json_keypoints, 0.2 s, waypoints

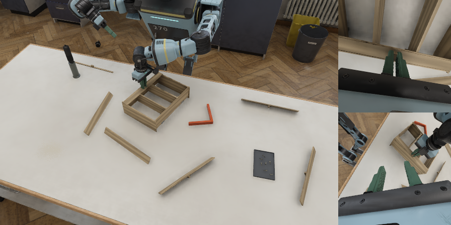R 393 -218 301, 0 71 -71, 71 50 50, 44. L 530 0 103, 0 0 -100, 95 -30 0, 7. Base. Camera 1495 512 1107, -62 -23 -75, -33 94 -2
{"right": {"points": [393.1, -303.0, 386.3, 370.3, -234.0, 285.6, 415.5, -202.2, 317.3]}, "left": {"points": [530.3, 0.2, 222.7, 542.9, -4.0, 102.7, 517.4, 4.1, 102.8]}, "base": [0.0, 0.0, 0.000]}

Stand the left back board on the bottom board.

{"right": {"points": [393.0, -302.8, 386.1, 370.1, -233.8, 285.5, 415.4, -202.0, 317.2]}, "left": {"points": [530.3, 0.2, 222.8, 550.0, -6.2, 102.8, 510.2, 6.3, 102.9]}, "base": [0.0, 0.1, 0.000]}
